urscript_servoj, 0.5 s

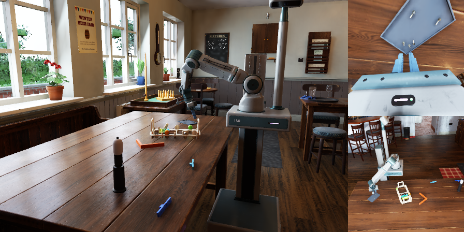R joints 84 64 -48 95 -144 -55 -69, -200 -419 52, -9 33 -94, -96 -28 0, 14. Torso joints 539. Base. Camera 1694 92 444, -92 -33 -19, -34 94 0
servoj([1.4697, 1.1172, -0.8296, 1.6559, -2.5211, -0.9570, -1.2057])
rq_move(222)
set_torso([0.539])
set_base([0.000, 0.000, 0.0000])

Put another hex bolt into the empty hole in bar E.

servoj([1.4700, 1.1320, -0.8232, 1.6542, -2.5153, -0.9459, -1.2022])
set_base([0.000, 0.000, 0.0001])
